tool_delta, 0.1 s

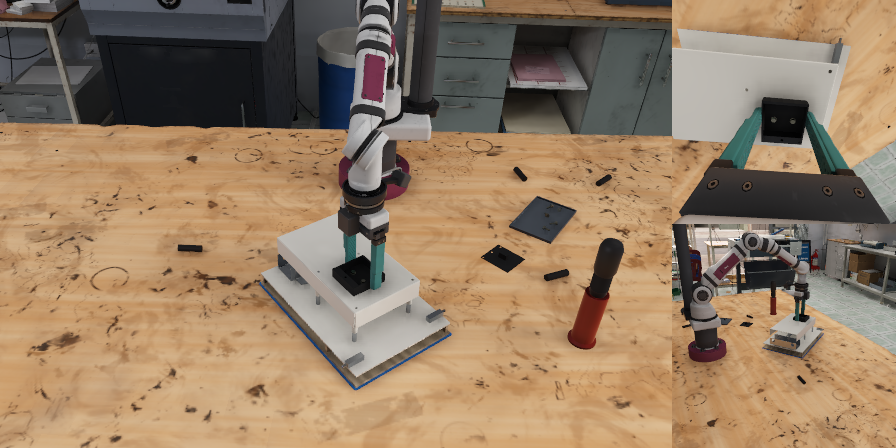R 48 693 803, 1 100 0, 57 -1 -82, 61. Camera 815, 0 60 80, 100 0 0

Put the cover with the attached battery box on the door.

R501497501501499499490
